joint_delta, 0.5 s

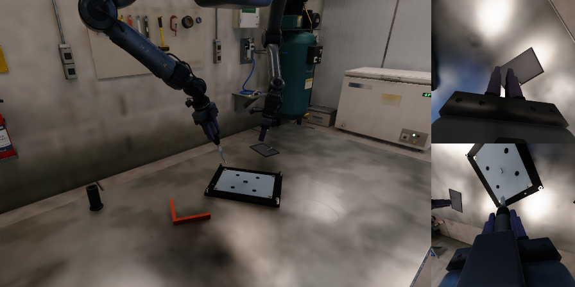R joints -19 59 -62 115 -5 -34 69, 82 -184 236, 8 34 -93, 22 -92 -32, 32. L joints -32 25 -32 85 -17 -47 87, 26 188 98, -17 -11 -98, -56 83 0, 15. Torso joints 775. Base. Camera 814 -782 608, -70 58 -40, 64 77 -1

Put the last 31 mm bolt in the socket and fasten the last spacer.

R538585551477388527582490 L587587299497605496274503
